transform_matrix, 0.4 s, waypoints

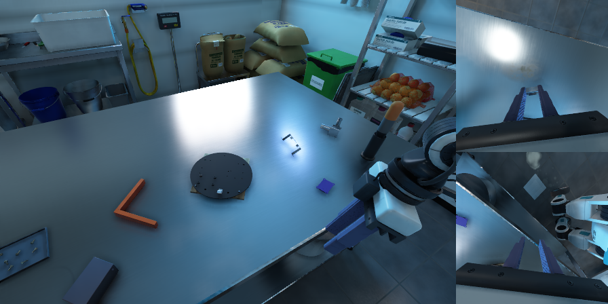R 366 -216 882, 1 30 -96, -90 41 12, 38. L 255 709 831, 0 -5 -100, 63 77 -4, 32. Base. Head 0 41. Camera 154 0 1302, 75 0 -66, 0 -100 0
right matrix: -0.431 -0.902 0.006 0.366 -0.861 0.414 0.295 -0.216 -0.269 0.122 -0.955 0.882; gripper: 0.038
left matrix: -0.774 0.633 -0.001 0.255 0.633 0.773 -0.045 0.709 -0.028 -0.036 -0.999 0.831; gripper: 0.032
base: 0.000 0.000 0.000
head: 0.001 0.722

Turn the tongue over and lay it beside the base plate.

right matrix: -0.352 -0.936 0.016 0.390 -0.777 0.302 0.553 -0.187 -0.522 0.182 -0.833 0.889
left matrix: -0.498 0.867 0.013 0.291 0.830 0.482 -0.280 0.599 -0.249 -0.129 -0.960 0.845; gripper: 0.022
head: 0.003 0.722
